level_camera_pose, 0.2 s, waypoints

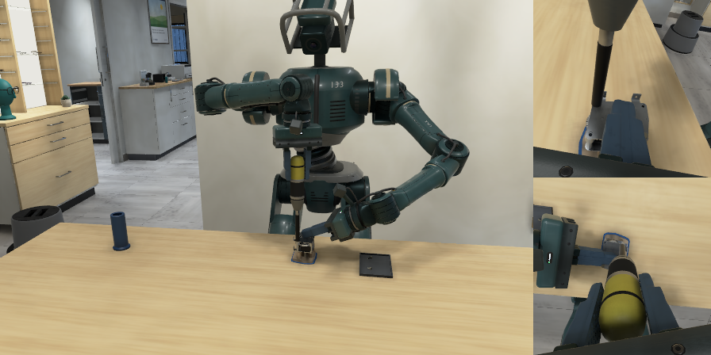R 67 297 1029, 0 100 0, -99 0 -14, 35. L 92 460 1048, -85 42 32, 36 1 93, 0. Base. Camera 530, -1 28 96, 100 3 0
R517574507500600500401500486035 L523615512415542532536501593000 B500500500

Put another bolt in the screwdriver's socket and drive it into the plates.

R517570507500600500401500486000 L524615512415542532536501593003
